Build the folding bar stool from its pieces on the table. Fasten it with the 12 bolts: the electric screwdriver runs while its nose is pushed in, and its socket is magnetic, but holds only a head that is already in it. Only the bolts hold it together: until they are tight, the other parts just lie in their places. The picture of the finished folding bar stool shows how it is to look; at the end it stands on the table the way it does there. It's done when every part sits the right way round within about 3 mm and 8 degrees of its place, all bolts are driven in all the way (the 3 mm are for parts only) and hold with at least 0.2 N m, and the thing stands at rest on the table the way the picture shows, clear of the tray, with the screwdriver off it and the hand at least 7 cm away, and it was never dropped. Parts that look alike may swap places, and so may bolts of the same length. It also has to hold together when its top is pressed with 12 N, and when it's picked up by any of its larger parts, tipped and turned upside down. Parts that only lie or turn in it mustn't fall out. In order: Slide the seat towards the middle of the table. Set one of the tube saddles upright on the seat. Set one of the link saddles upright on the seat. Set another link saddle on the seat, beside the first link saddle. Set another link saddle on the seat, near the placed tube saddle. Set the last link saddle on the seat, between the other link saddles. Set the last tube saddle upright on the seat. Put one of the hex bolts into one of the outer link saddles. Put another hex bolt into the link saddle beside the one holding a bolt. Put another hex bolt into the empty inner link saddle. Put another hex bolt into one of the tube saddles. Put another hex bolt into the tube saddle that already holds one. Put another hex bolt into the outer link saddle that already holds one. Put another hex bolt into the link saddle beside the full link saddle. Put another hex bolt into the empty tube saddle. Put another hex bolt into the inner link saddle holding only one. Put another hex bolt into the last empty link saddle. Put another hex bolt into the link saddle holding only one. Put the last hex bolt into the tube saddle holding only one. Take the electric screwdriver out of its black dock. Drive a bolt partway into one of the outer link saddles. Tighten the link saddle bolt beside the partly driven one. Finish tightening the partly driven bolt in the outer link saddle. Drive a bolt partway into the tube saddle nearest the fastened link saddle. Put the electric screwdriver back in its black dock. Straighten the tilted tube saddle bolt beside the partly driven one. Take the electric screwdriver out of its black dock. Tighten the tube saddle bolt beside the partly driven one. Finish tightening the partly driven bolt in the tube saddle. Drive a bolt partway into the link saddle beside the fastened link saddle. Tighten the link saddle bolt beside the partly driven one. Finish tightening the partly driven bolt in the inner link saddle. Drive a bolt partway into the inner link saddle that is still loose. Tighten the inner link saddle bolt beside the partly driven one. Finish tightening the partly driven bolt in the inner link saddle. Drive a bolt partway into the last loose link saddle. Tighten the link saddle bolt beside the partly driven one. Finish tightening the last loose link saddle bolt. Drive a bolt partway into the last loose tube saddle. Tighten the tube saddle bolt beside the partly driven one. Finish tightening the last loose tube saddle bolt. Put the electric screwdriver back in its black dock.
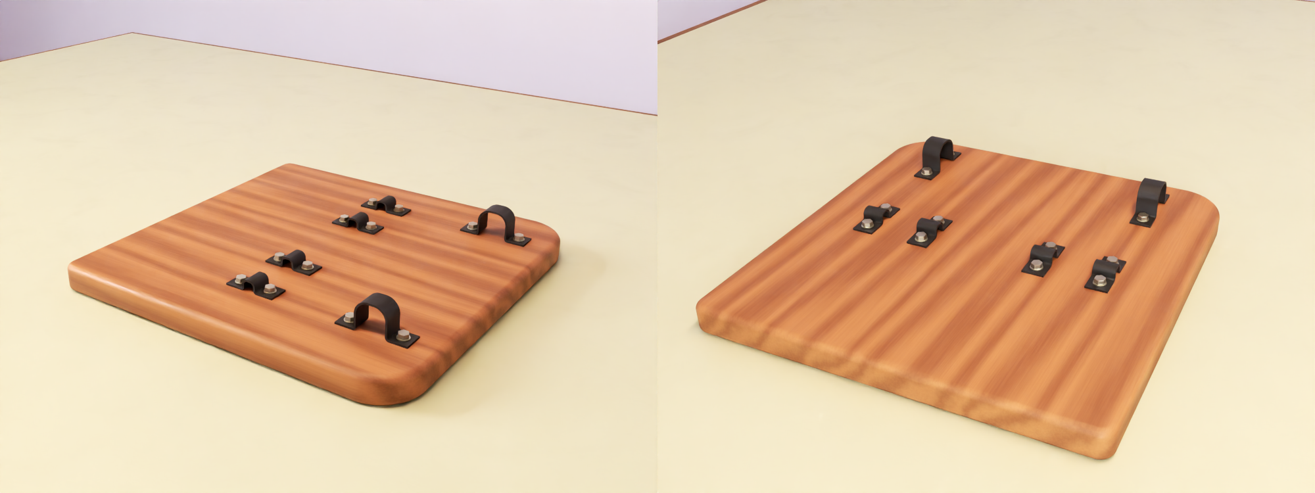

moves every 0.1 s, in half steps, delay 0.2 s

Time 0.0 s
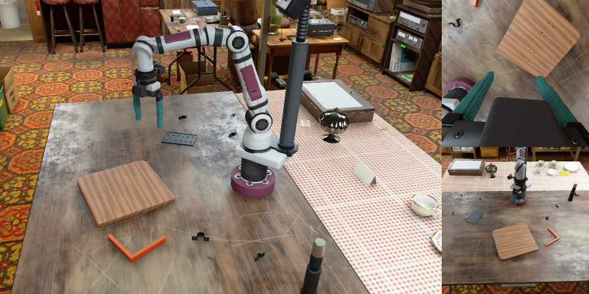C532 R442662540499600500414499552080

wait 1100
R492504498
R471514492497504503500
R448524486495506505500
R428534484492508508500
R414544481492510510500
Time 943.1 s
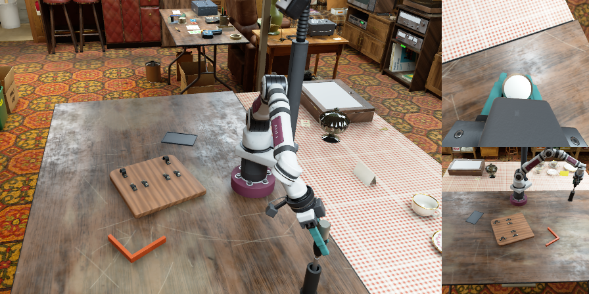C532 R570690432549587490481499402032

R500452498
R500476500
hold
hold
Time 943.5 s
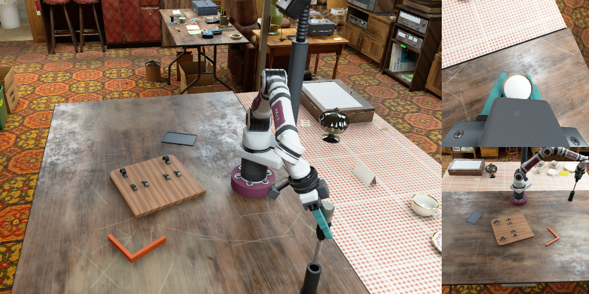C532 R569677432549587490481499402032

hold
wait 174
R498498500
R478500497500504500500
R451504498500508500500
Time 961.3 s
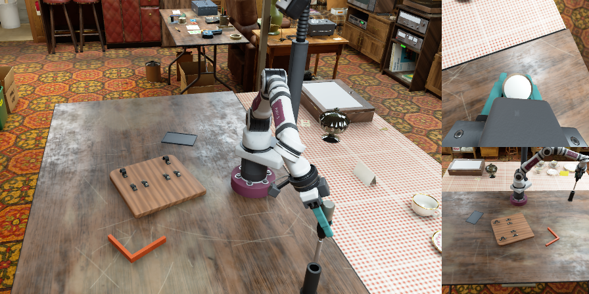C532 R570676433549586490481499402032

R425504498500512500500
R406504500500514502500
R397504504500516502500
R394506507502516502500
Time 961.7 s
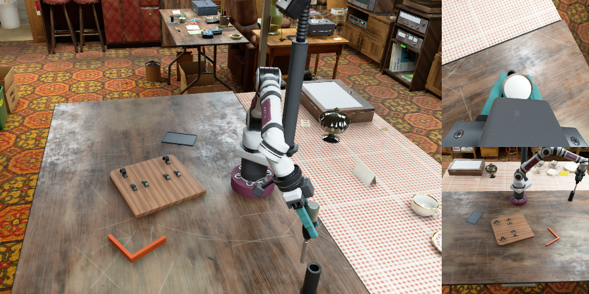C532 R558677432549586486474499403032

R393510513502518502500
R393512520501518504500
R394508524501518504500
R396506528502518502500
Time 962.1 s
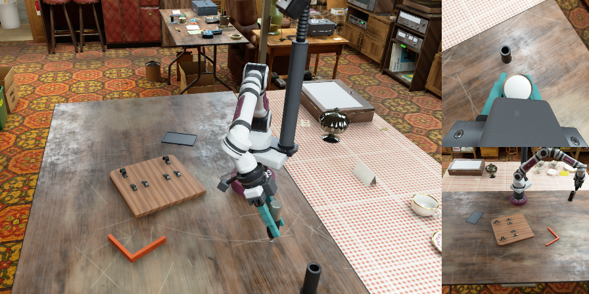C532 R536679434546587481462499407032

R398506537502518502500
R398506543502518502500
R401510548502518502500
R406512553502520502500
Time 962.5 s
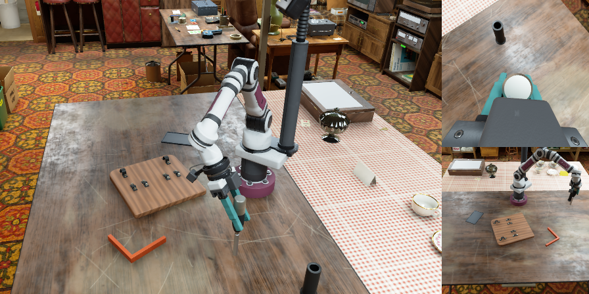C532 R514680441542587475451499413032

R409510560502520502500
R410506564502520502500
R414506567502520500500
R419506570502518500500
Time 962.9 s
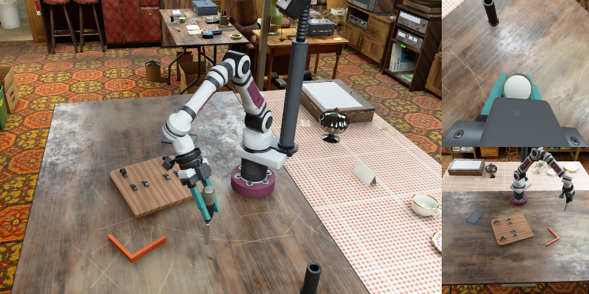C532 R494682452538587469439499421032

R422508575504520501500
R425510580503520503500
R432508585502520502500
R438508589502520500500
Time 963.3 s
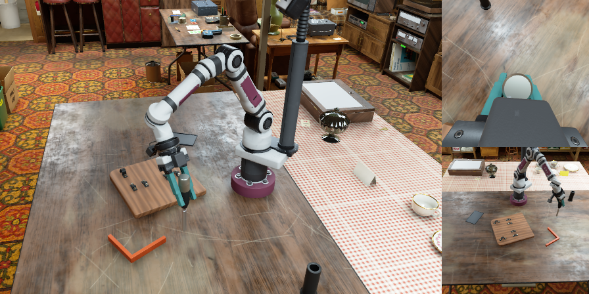C532 R477684467533587465428499431032

R443506592502522500500
R448508595502522500500
R454510598502522500500
R458512599504522501500
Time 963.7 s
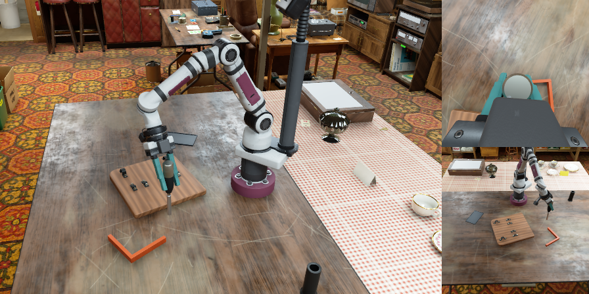C532 R464686486527587459418499443032

R466512601504522501500
R473510605502522500500
R483510607502522498500
R490512610502524498500
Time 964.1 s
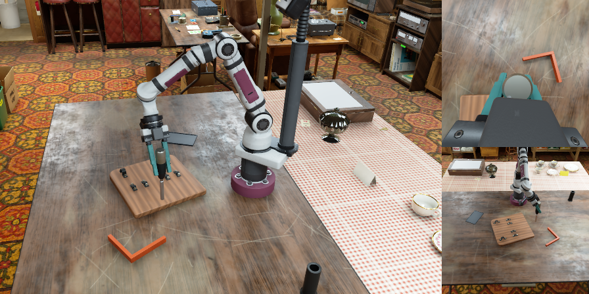C532 R456688507520587456410499457032

R498510610502524500500
R505508610502524500500
R511508607502526498500
R516510604502526498500
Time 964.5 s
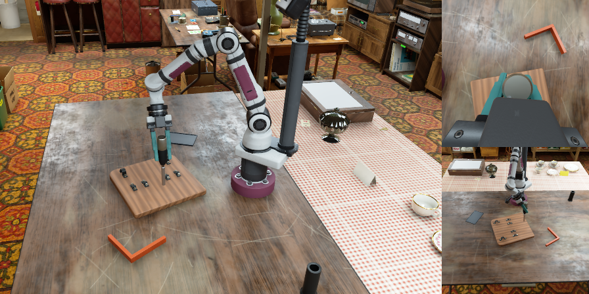C532 R454690530512587452404499474032

R526512598502526498500
R534514589500524498500
R534514571500520498500
R526512549502514498500
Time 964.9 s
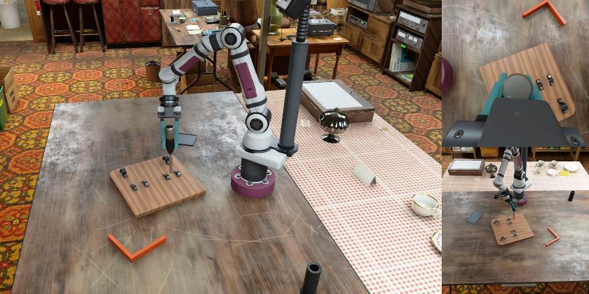C532 R459693551503587450400499493032

R515506526502508498500
R506502510
hold
hold
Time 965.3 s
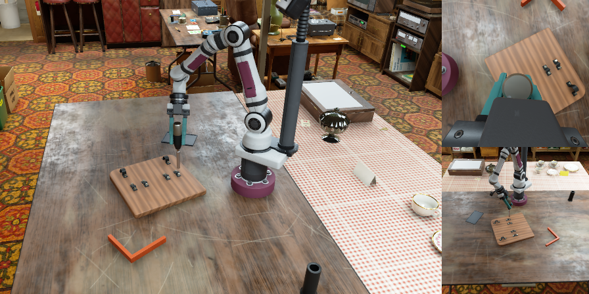C532 R463695560499587450400500502032

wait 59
R505506497503500505500
R512516492506500511500
R515520489507500516500
R515518489507500516500
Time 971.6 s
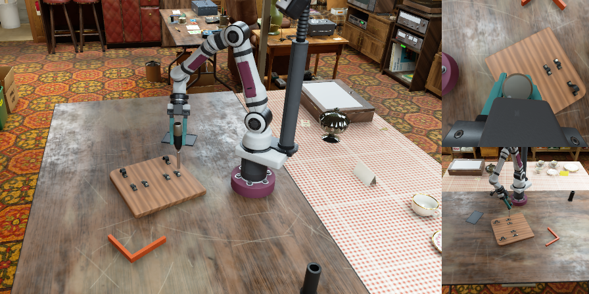C532 R463695559498587451400499502032

R510514494
R502510498502500502500
hold
R500500500
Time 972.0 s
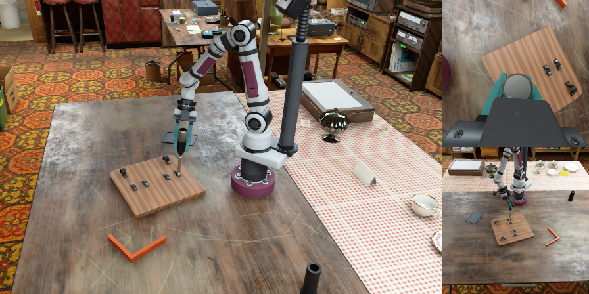C532 R466700557489588455401488502032

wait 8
R500500500
R500504500
R500510500
hold
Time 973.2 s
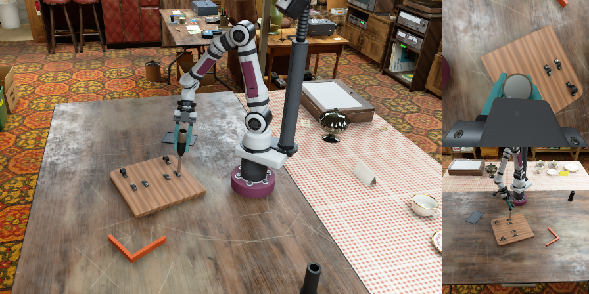C532 R466700557489588455401489502032

hold
hold
hold
hold
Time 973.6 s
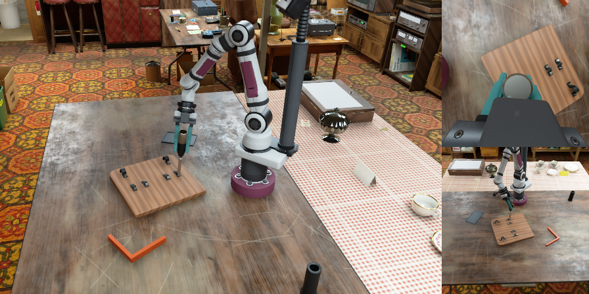C532 R466701557489588455401489502032

hold
hold
hold
hold
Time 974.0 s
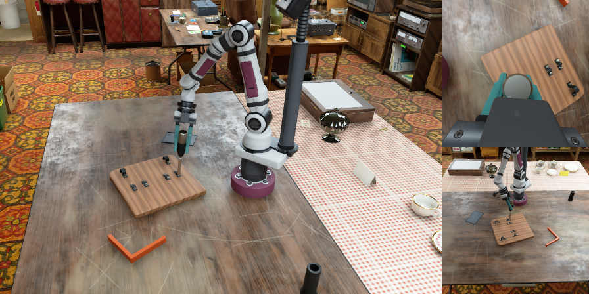C532 R466701557489588455401489502032

hold
hold
hold
hold
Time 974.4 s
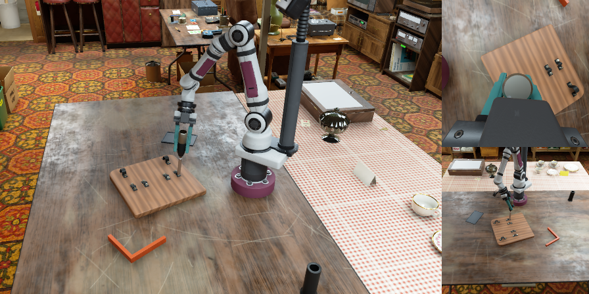C532 R466701557489588455401489502032

R500504500
R500506500
R500506500
hold
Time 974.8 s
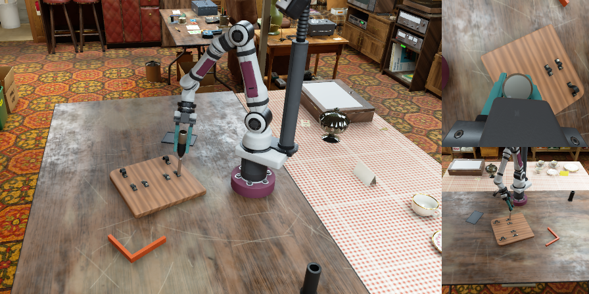C532 R466702557489588455401489502032

R498504500
hold
R500498500
R500496500
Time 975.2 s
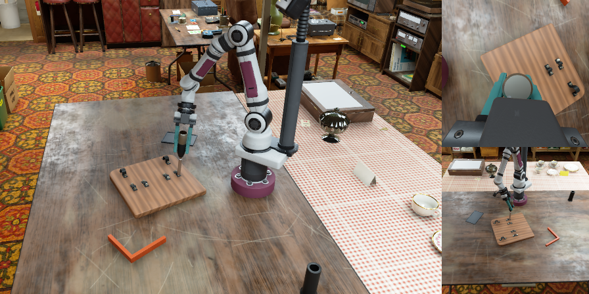C532 R466702557489589455401489502032

R496494501497500497500
R489492504494500490500
R484494507493500486500
R482496506493500486500
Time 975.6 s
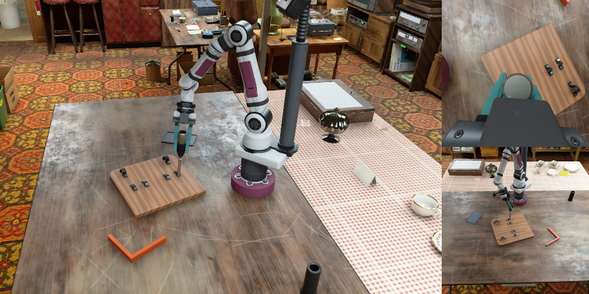C532 R465702558491588454400491502032

R487498505496500491500
hold
hold
R500500500500500502500
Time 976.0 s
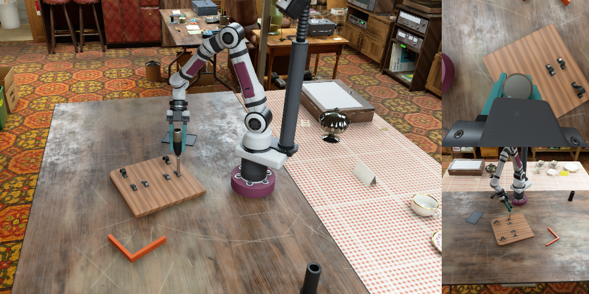C532 R463701559500587451400500502032

hold
hold
hold
hold
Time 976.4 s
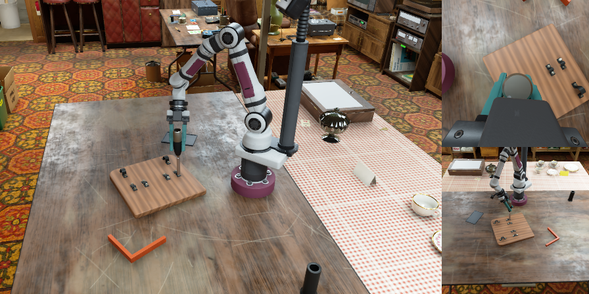C532 R463701559499587451400500502032

hold
hold
hold
R498498500
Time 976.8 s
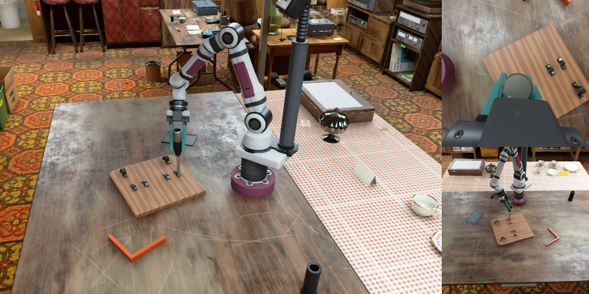C532 R463701559499587451400500502032

hold
hold
hold
hold
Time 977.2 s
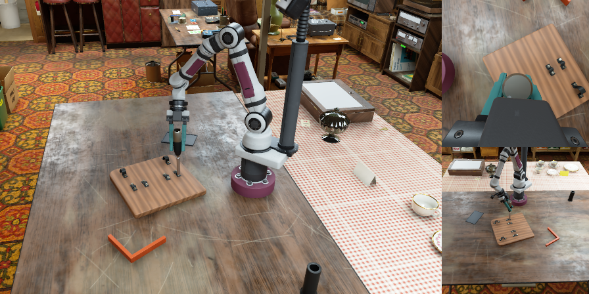C532 R463701559499587451400500502032

R498500500
hold
hold
hold
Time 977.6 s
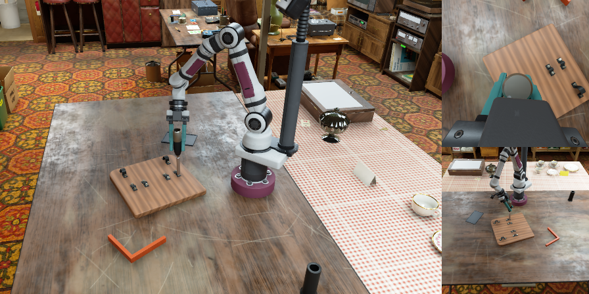C532 R463701559500587451400500502032

R498506500
R498508500
hold
hold
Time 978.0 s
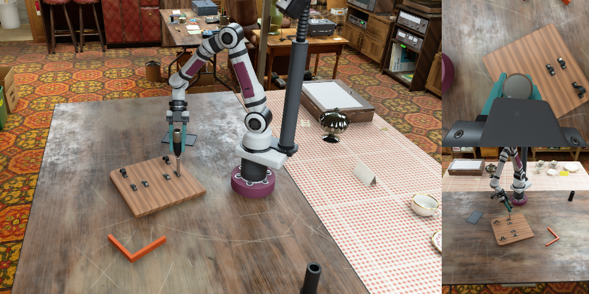C532 R463702559500587451400500501032

hold
hold
hold
hold
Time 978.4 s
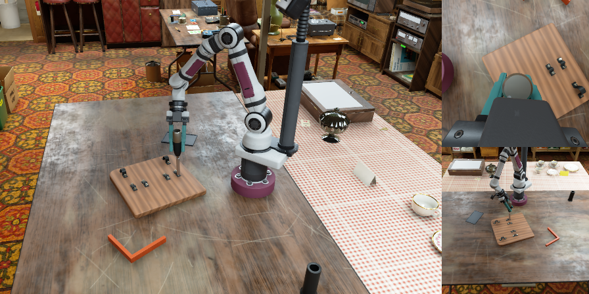C532 R462702559499587451400500502032

hold
hold
hold
hold
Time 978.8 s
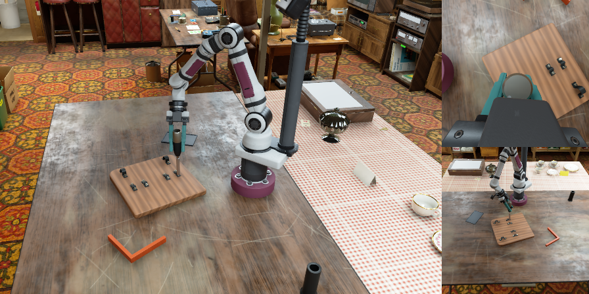C532 R462702559499587451400500502032

hold
hold
hold
R498506500
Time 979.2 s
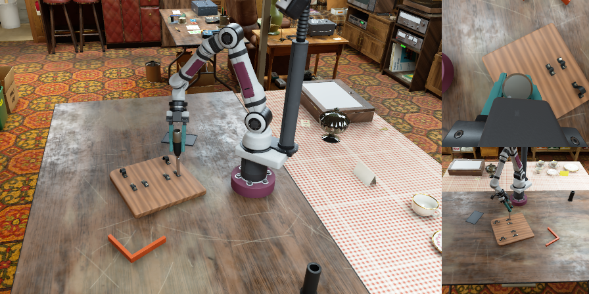C532 R462702559499587451400500502032

R498508500
R498508500
hold
hold
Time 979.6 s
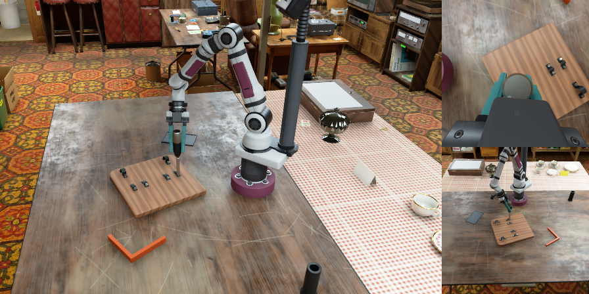C532 R462702559500587451400500502032

hold
hold
hold
hold
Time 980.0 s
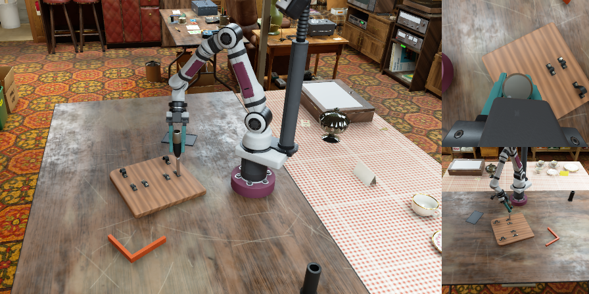C532 R462702559500587451400501502032

hold
hold
hold
hold
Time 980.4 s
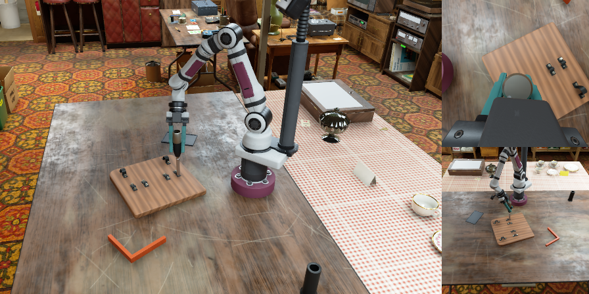C532 R462703559500587451400501502032

hold
hold
hold
hold
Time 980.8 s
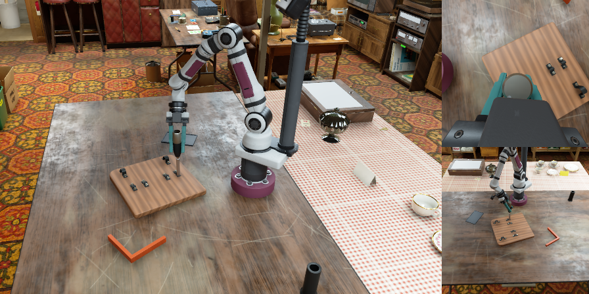C532 R462703559500587451400501502032

hold
hold
hold
hold
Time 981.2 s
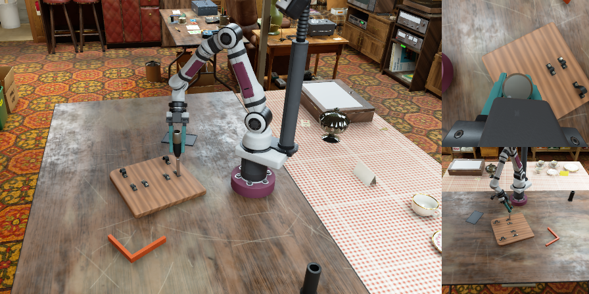C532 R462703559500587451400501502032

hold
hold
hold
hold
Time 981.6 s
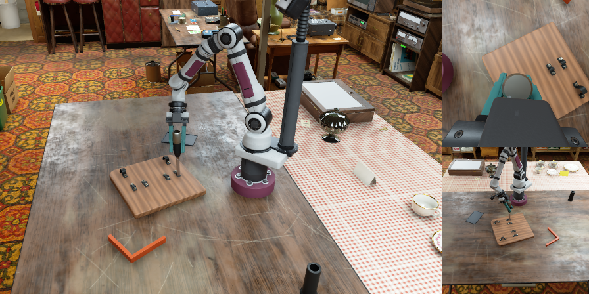C532 R462703559500587451400501502032

R500496498
R500486500
R494472509
R486458519
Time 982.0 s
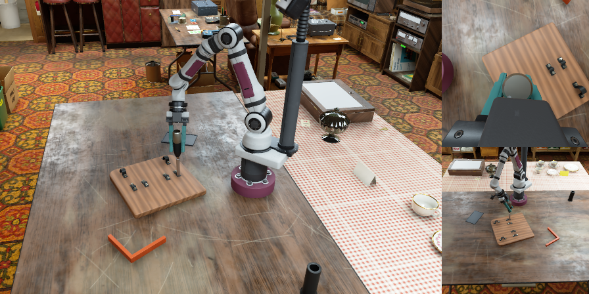C532 R462702559499587451400500502032

R482466525
R484480527
R489492520
hold
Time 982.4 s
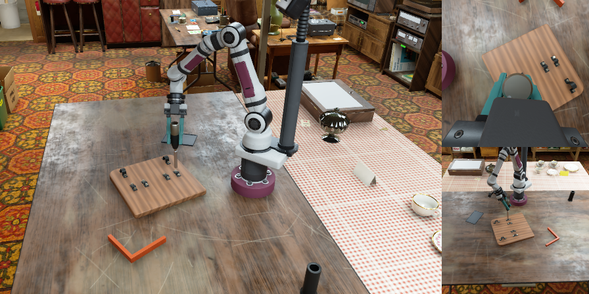C532 R460695563499587451400500502032

hold
hold
hold
hold
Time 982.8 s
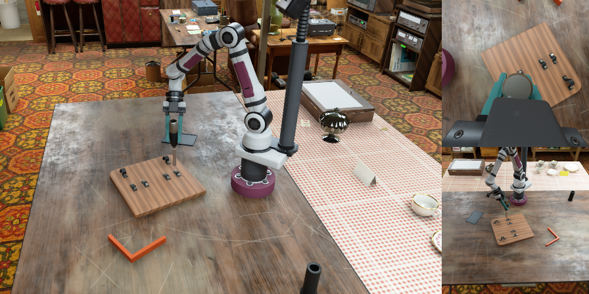C532 R459695565499587451400500502032

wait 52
R502502500
R502510498
R502516498
R500516498
R500514500
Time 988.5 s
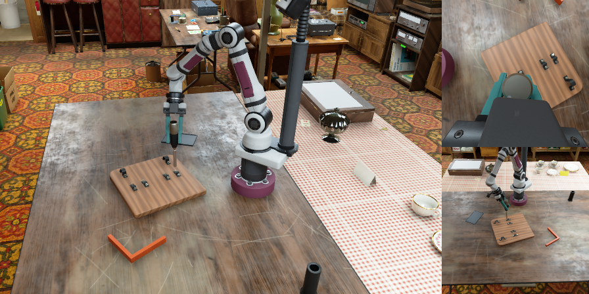C532 R459697564499587450400500502032

R500512500
hold
R500502500
hold
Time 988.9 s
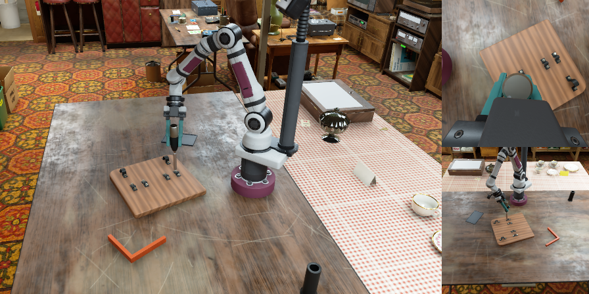C532 R459700564499587450400500502032

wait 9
R500500500
R500506500
R502508500
hold
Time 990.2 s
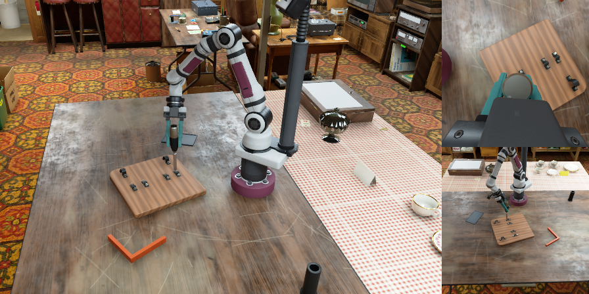C532 R459700564499587451400500502032

R500502500
hold
hold
hold
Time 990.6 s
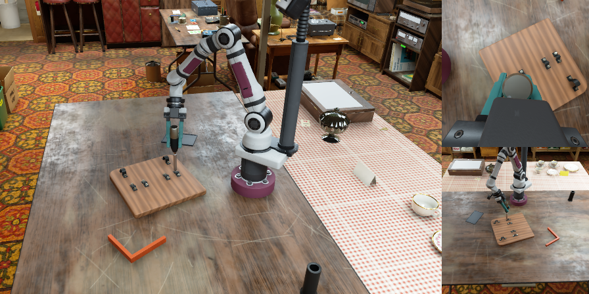C532 R459701564499587451400499501032

hold
hold
hold
hold
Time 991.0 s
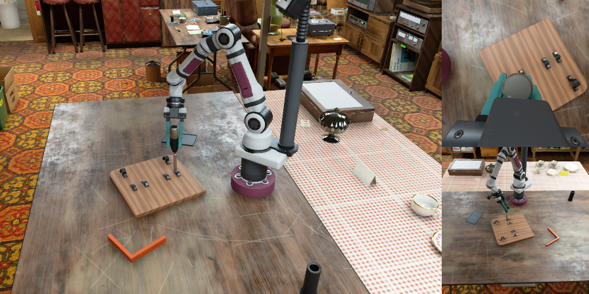C532 R459701564499587451400499501032

hold
hold
hold
R500502502
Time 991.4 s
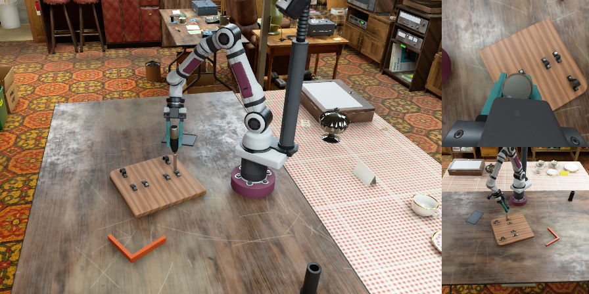C532 R459701564499587451400499501032

hold
hold
hold
hold
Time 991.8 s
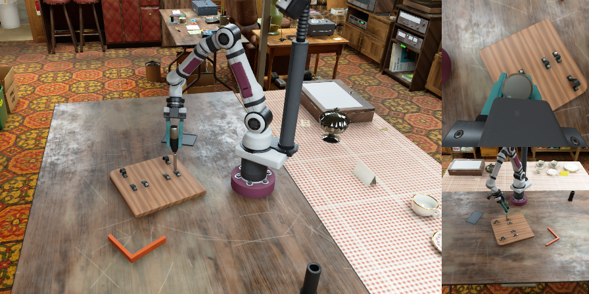C532 R459701564499587450400500501032

hold
hold
hold
hold
